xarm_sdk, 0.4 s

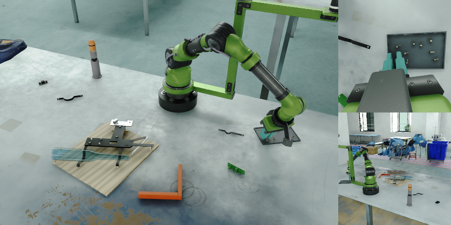R 99 397 24, -33 -29 -90, -65 76 0, 12. Camera 1054 430 787, -73 -33 -60, -41 91 0
arm.set_servo_cartesian([98.9, 397.4, 24.5, -179.8, -26.1, -139.9])
arm.set_gripper_position(110)

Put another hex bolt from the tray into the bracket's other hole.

arm.set_servo_cartesian([100.1, 397.5, 21.9, -179.8, -26.3, -139.9])
